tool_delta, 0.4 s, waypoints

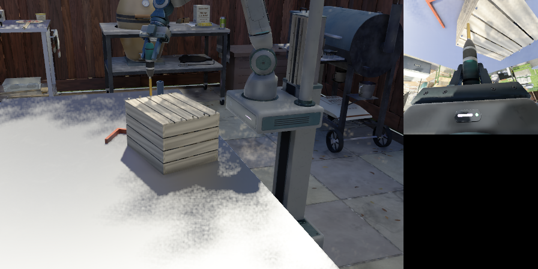R -199 309 1564, -22 81 -54, 93 0 -37, 34. Base. Camera 662, 1 37 93, 100 -2 0

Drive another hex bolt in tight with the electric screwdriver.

R503500504500501500466 B500500500
